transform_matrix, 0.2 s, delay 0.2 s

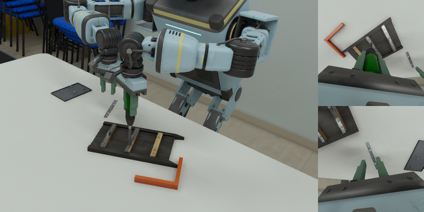R 455 -124 862, -1 0 -100, 36 -93 0, 30. L 574 102 924, 0 0 -100, -32 -95 0, 31. Base. Camera 1243 707 1461, -70 -51 -50, -63 77 8
right matrix: 0.934 0.358 -0.005 0.455 0.358 -0.934 -0.005 -0.124 -0.007 0.003 -1.000 0.862; gripper: 0.030
left matrix: 0.946 -0.324 0.000 0.574 -0.324 -0.946 0.003 0.102 -0.001 -0.003 -1.000 0.924; gripper: 0.031
base: 0.000 0.000 0.000

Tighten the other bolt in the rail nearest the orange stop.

left matrix: 0.946 -0.324 -0.001 0.574 -0.324 -0.946 0.002 0.102 -0.001 -0.002 -1.000 0.923; gripper: 0.000
